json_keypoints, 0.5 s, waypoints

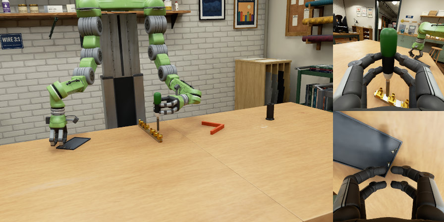R 496 -448 780, -2 -10 -100, 97 -24 0, 8, tips 18 -12 130, 18 12 131, -18 12 130, -18 -12 131. L 600 11 921, 39 -92 -3, -92 -39 10, 21, tips 19 18 145, 18 -19 145, -18 -19 145, -18 18 145. Base. Camera 1858 -417 1242, -91 34 -25, 36 93 -5
{"right": {"points": [499.3, -436.6, 899.1, 482.8, -444.8, 779.7, 510.0, -451.6, 779.7], "thumb": [18.5, -11.7, 130.3], "index": [18.4, 12.3, 130.6], "middle": [-18.4, 11.9, 130.4], "ring": [-18.4, -12.1, 130.5]}, "left": {"points": [553.4, 121.4, 925.2, 580.8, 2.7, 923.5, 618.7, 18.7, 919.3], "thumb": [18.9, 18.2, 145.2], "index": [18.4, -19.1, 145.1], "middle": [-18.4, -19.3, 145.1], "ring": [-18.4, 18.4, 145.1]}, "base": [0.0, 0.0, 0.000]}

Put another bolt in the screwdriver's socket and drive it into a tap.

{"right": {"points": [499.2, -436.4, 898.6, 482.9, -444.7, 779.2, 510.1, -451.5, 779.3], "thumb": [18.5, -11.6, 130.9], "index": [18.4, 12.6, 130.7], "middle": [-18.4, 12.1, 130.6], "ring": [-18.4, -11.7, 130.3]}, "left": {"points": [551.2, 112.2, 922.0, 585.4, -3.5, 919.7, 609.6, 6.7, 917.0], "thumb": [18.8, -12.6, 128.3], "index": [17.4, 24.0, 117.9], "middle": [-19.4, 23.7, 118.1], "ring": [-19.4, -25.3, 115.4]}, "base": [0.1, 0.0, 0.000]}
